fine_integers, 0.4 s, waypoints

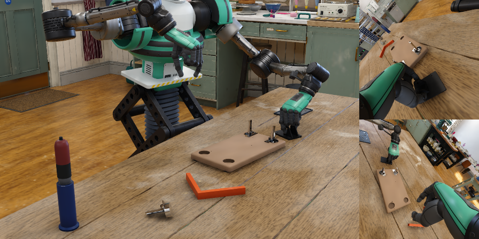R 469 -287 287, 0 1 -100, 71 70 1, 15, tips 15 26 124, 15 69 126, 6 43 74, -10 40 66, -22 39 59. L 523 140 27, 0 1 -100, 16 99 1, 15, tips 15 -25 124, 15 -66 126, 7 -44 65, -10 -40 58, -22 -41 52. Base. Camera 1516 -1206 594, -73 61 -31, 65 76 -1
46873,-28724,28748,-12101,-28947,-128,1530,1489,2568,12436,1544,6851,12567,644,4345,7376,-962,4047,6581,-2160,3906,5938,52339,13995,2706,2594,31294,129,1522,1500,-2507,12410,1516,-6627,12550,674,-4430,6480,-1006,-4036,5768,-2150,-4050,5238,0,0,0

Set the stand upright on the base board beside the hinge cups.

46873,-28725,28747,-12101,-28947,-130,1549,1508,2572,12464,1536,6821,12562,640,4355,7396,-964,4052,6587,-2143,3905,5945,52389,13935,5923,2588,31294,126,45,1594,-3797,12121,1683,-5382,12235,673,-4479,6279,-1012,-4167,5643,-2118,-4088,5131,11,1,0
